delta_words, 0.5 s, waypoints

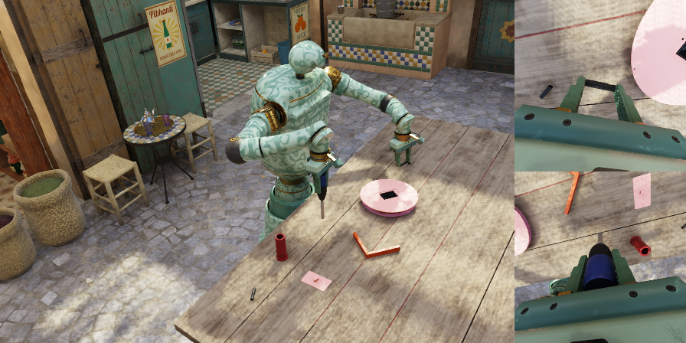R 126 891 1260, 0 100 0, -64 0 -77, 37. L 532 1072 1653, 7 100 0, -88 6 -47, 47. Base. Camera 1173, -6 54 84, 99 11 0

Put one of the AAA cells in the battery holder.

R up 1 tipaway 0 close 17 L right 7 up 1 near 29 tipaway 2 cw 14 close 10 B500500500
